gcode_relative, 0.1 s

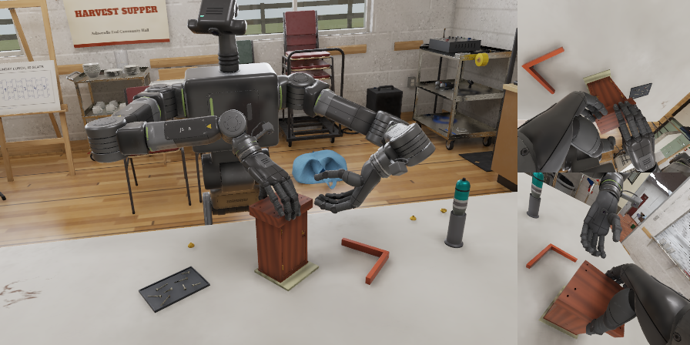R 474 68 184, 9 6 -99, 78 61 11, 92, tips 15 -5 125, 21 102 125, 4 101 125, -13 101 122, -28 97 106. L 510 161 238, -43 -90 -5, -8 -2 100, 44, tips 15 -18 124, 21 -76 125, 4 -76 125, -13 -77 122, -28 -79 109. Base. Camera 1332 -71 654, -91 10 -40, 13 99 -5

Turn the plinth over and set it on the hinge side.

T1 G91 G1 X0.0 Y0.0 Z0.0 A0.0 B0.0 C0.0 S49.7
T2 G91 G1 X0.0 Y0.0 Z0.0 A0.0 B0.0 C0.0 S44.0
